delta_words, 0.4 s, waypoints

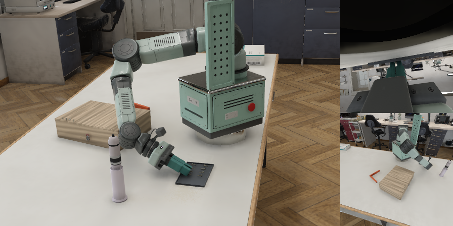R 16 749 1375, 83 47 -29, 32 0 95, 6. Camera 772, -2 37 93, 100 5 0

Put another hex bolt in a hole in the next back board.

R left 8 up 30 away 5 tipaway 1 cw 2 tipleft 2 close 6
